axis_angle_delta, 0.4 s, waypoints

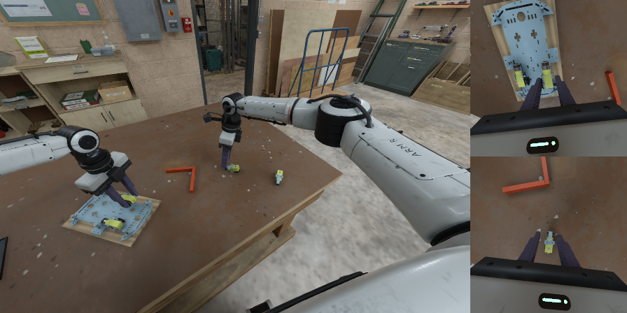R 623 -137 69, 6 12 -99, 87 -49 -1, 44. L 552 235 59, -1 -1 -100, 85 -53 0, 36. Base. Head -18 43. Camera 149 -25 544, 70 -23 -68, -31 -95 0

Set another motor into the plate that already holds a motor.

right position: 0.4 -0.3 -2.1; rotation: -0.68 -0.11 0.72 1.4
left position: 0.1 0.3 -2.0; rotation: 0.68 -0.27 0.68 1.0; gripper: 2.6
base: 0.0 0.0 0.0
head: 0.1 0.0
